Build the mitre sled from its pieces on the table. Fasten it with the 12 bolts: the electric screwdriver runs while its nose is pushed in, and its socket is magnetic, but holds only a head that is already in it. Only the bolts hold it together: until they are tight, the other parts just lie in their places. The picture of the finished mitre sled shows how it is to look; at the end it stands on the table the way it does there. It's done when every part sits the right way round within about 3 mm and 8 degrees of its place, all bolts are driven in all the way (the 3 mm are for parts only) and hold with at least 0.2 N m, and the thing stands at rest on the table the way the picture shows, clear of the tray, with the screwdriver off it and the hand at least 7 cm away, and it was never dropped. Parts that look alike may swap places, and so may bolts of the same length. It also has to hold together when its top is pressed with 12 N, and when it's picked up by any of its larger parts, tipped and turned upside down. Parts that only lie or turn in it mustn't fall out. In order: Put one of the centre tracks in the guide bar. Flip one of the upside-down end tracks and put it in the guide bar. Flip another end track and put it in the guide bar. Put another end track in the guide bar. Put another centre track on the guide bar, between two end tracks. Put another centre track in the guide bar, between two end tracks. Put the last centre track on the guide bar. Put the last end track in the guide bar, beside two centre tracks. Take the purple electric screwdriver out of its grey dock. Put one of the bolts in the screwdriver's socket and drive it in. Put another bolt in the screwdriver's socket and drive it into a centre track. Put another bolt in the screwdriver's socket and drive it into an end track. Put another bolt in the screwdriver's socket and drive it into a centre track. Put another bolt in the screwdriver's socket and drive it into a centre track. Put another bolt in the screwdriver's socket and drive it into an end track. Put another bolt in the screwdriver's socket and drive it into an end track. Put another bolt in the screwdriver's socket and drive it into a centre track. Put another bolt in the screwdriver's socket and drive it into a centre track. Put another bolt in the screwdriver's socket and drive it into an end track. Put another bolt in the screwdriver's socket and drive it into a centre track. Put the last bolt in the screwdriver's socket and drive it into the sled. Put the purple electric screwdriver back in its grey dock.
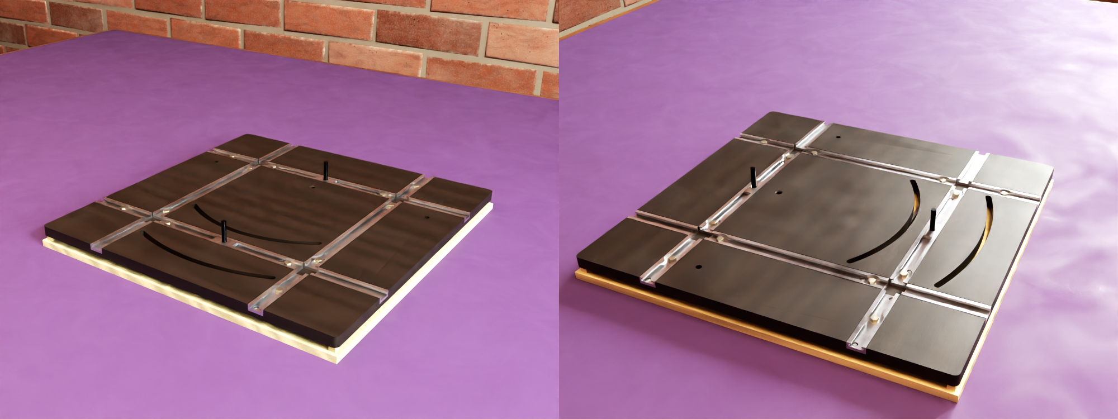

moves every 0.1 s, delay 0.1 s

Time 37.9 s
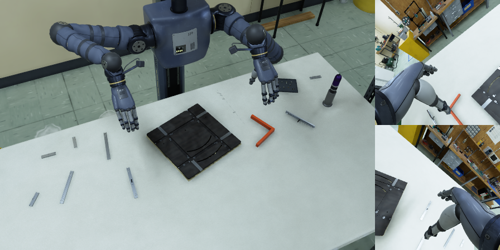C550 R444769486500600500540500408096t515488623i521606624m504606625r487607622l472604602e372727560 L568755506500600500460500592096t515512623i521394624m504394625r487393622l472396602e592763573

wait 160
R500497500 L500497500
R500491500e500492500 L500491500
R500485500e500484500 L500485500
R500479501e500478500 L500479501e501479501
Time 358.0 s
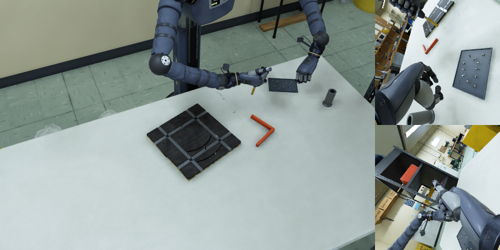C550 R593777569574472562566508425000t566595580i521539575m505533567r489531566l471545574e477756543 L643821590515597483575500566001t518465606i518441608m507456574r490460566l479461559e645755688

R549509510514509503500 L505498501489512492500
R549510512512509504500m500501495e544525516 L506499501489512492500
R548510513510508504500 L506499502489512493500
R548510514508508504500e545517520 L506500502488511494500
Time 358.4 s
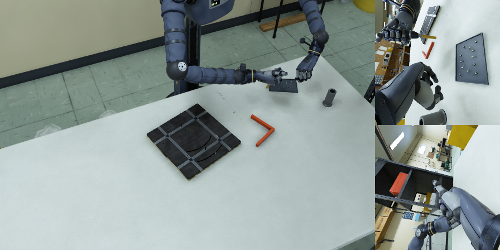C550 R614781573581464546555525421000t566595580i521539574m505533567r489531565l471545574e495767550 L645820589522591464586500551001t518465606i518441608m507456574r490460566l479461559e645756692

R546511517506508504500 L506501501488511495500
R542511520505507504500i500499496e542513524 L506501501488512495500
R532512519504505504500 L506501501487512495500
R521512517502504503500l500499499 L507502501487512495500
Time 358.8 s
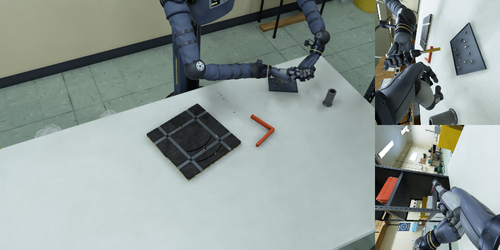C550 R633786580587464534546535418000t566595580i521539574m505533566r489531565l471545574e512773560 L648820589521581445593501536001t518465606i518441608m507456574r490460566l479461559e643760696

R509512514 L507503500487512496500
R502512511 L506503500487512497500
R500509507500500501500l500499498 L506504500487512497500
R500507504r500501496 L507504500487512498500
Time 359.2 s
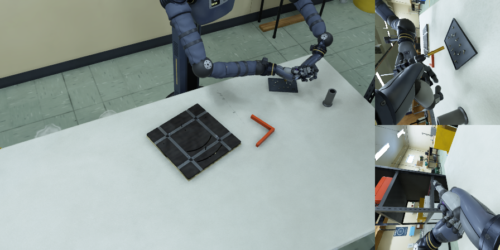C550 R637791585588465531544536418000t566595580i521538574m505533566r489531565l471544574e516776565 L651821589513567427598501518001t518465606i518441608m507456574r490460566l479461559e640765695

L507504500487511499500
L506504500489510499500
L504503500492507499500
L502501500495504499500
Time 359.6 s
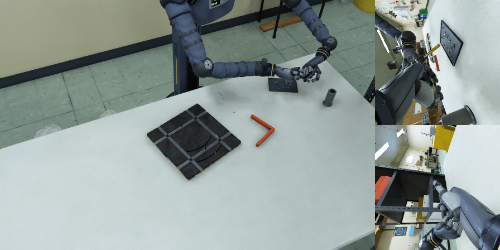C550 R637792586588465531543536418000t566595580i521538574m505533566r489531564l471543573e516777566 L653822589502553415600501502001t518465606i518441608m507456574r490460566l479461559e637769689

L500500500497502499500
hold
L500500500
hold
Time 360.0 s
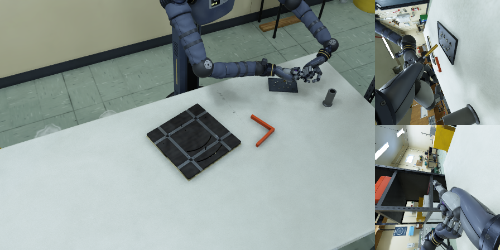C550 R637792586588465531543536418000t566595580i521538574m505533566r489531564l471543573e516776566 L654822588500550413600500500001t518465606i518441608m507456574r490460566l479461559e637770689

hold
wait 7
L498498503
L493496507
L487492514
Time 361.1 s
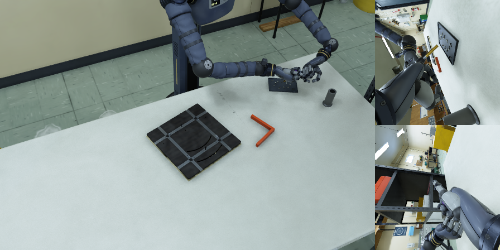C550 R637792586588465531543536418000t566595580i521538574m505533566r489531564l471543573e516776566 L652822590500550413600500500001t518465606i518441608m507456574r490460566l479461559e637769691

L479486523
L474483528
L470483529
L468486523
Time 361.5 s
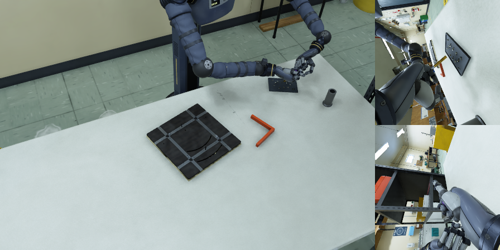C550 R637792586588465531544536418000t566595580i521538574m505533566r489531564l471543573e516776566 L642815601500550413600500500001t518465606i518441608m507456574r490460566l479461559e637765709

L468493512
L469499503
L471502498
L476502497
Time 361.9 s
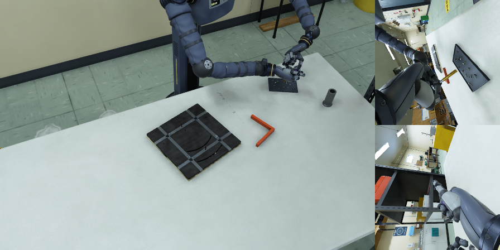C550 R637792586588465531543536418000t566595580i521538574m505533566r489531564l471543573e516776566 L629814603500550413600500500001t518465606i518441608m507456574r490460566l479461559e636764716

L482501498
L490501499
L496500500
L499500500
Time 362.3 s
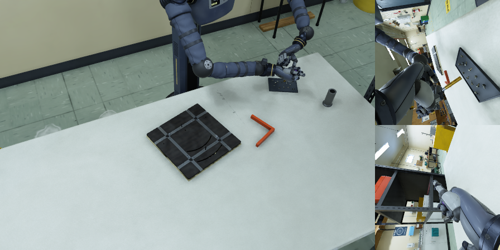C550 R637792586588465531543536418000t566595580i521538574m505533566r489531564l471543573e516776566 L623814602500550413600500500001t518465606i518441608m507456574r490460566l479461559e636764716

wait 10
R500499500
R500496498 L499498503
R499492495e499493493 L499495506501500500500
R493487491499500501500 L501494507503497500500
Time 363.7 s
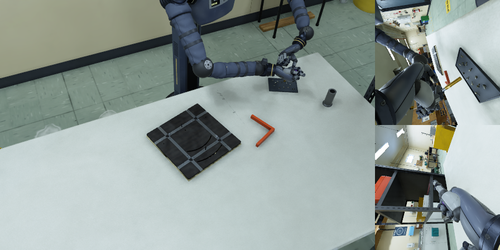C550 R637791585588465531543536418000t566595580i521538574m505533566r489531564l471543573e516775565 L623814603500550413600500500001t518465606i518441608m507456574r490460566l479461559e636763717

R485484487496500501500 L503494505504494500500
R472483485492501501500 L503496500506490501500
R461484486489502501500e466488476 L504499495508487501500
R454486486487502501500 L505500493510485502500
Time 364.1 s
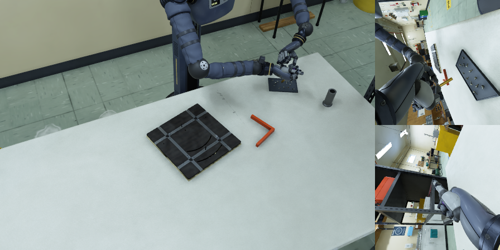C550 R628785580589469533542530414000t566595580i521538574m505533566r489531564l471543573e505771556 L625812605509556418599501511001t518465606i518441608m507456574r490460566l479461559e638759719

R452487486485501500500 L506500493511485502500
R451489486485501500500e455484481 L506500493511485503500
R450489485485501500500 L506500492511486504500
R449490484485501500500 L507501491512486505500
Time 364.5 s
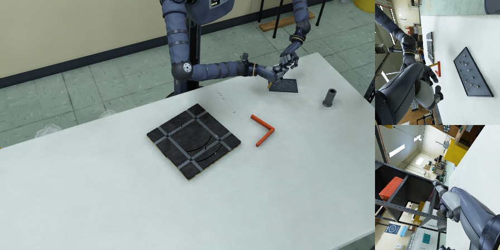C550 R608780573590478536539511409000t566595580i521538574m505533566r489531564l471543573e485764547 L628813602523569432594501533001t518465606i518441608m507456574r490460566l479461559e642754715

R449490484485500500500e452478491 L507501491512486505500
R451491485486500500500 L507502491512487506500
R456492486487500499500 L507502491512488507500
R467496491490500499500 L508502492512488508500
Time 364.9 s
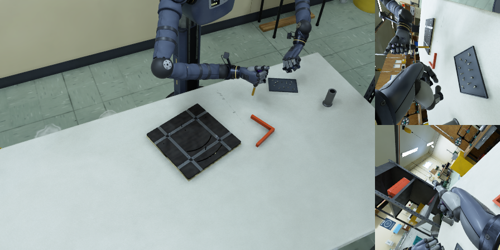C550 R586776566591486539538492408000t566595580i521538574m505533566r489531564l471543573e465755545 L632814598529582450586501551001t518465606i518441608m507456574r490460566l479461559e644753707

R479497495494499500500e482488500 L508502492512488509500
R490498498497499500500 L509503492512489509500
L509504491512490509500
L509504491512490511500
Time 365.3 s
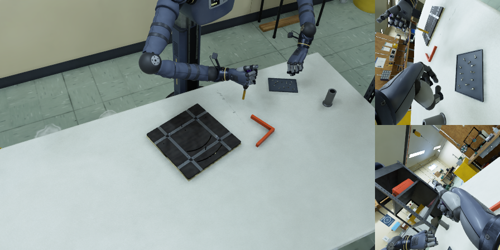C550 R578776564591488541539484409000t566595580i521538574m505533566r489531564l471543573e460752545 L635816595524593471576501565001t518465606i518441608m507456574r490460566l479461559e645754699

L508504491512491511500
L509504491511491511500
L509505492511492512500
L507507493510493511500
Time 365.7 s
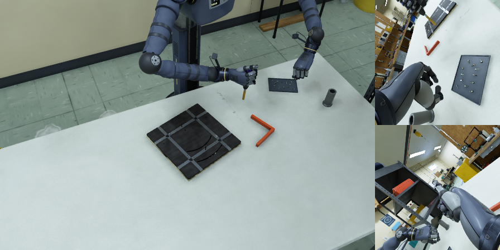C550 R578776564591488541539484409000t566595580i521538574m505533566r489531564l471543573e460752545 L639818592510599490566501575001t518465606i518441608m507456574r490460566l479461559e645756689

L505508494507494508500
L503508497504497504500
L502507500502499502500
hold
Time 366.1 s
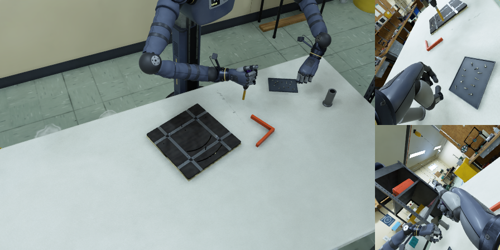C550 R578776564591488541539484409000t566595580i521538574m505533566r489531564l471543573e460752545 L641822590499600500561501579001t518465606i518441608m507456574r490460566l479461559e644757683

hold
hold
L500500500
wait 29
Lt500499500i500501500
L499501501500502500500
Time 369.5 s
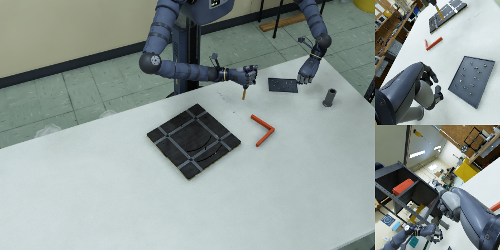C550 R578776564591488541539484409000t566595580i521538574m505533566r489531564l471543573e460752545 L641823591499600500561501579001t518465606i518442608m507456574r490460566l479461559e644758683

L498502502500506500500
L497505504500510500500
L496506505500513500500
L496507505500516500500
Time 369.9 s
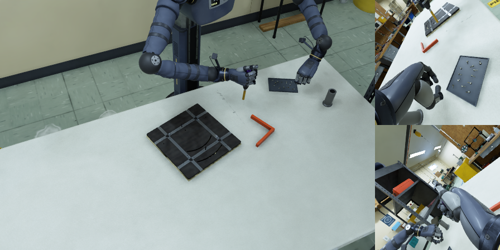C550 R578776564591488541539484409000t566595580i521538574m505533566r489531564l471543573e460752545 L639825592499600500571500570000t518464606i518442608m507456574r490460566l479461559e643759681

L495507505499517500500
L496508505500517500500
L495508505500517500500
L495508505500518500500
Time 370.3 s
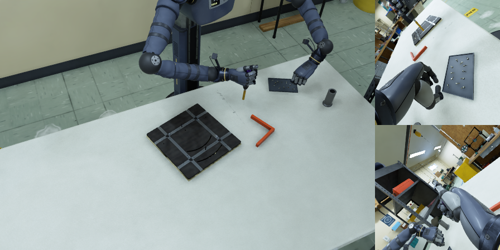C550 R578776564591488541539484409000t566595580i521538574m505533566r489531564l471543573e460752545 L638828594499600500587501550000t518464606i518442608m507456574r490460566l479461559e642760676

L495509506500518500500
L495508506500518500500
L495507506500518500500
L496507506500517499500
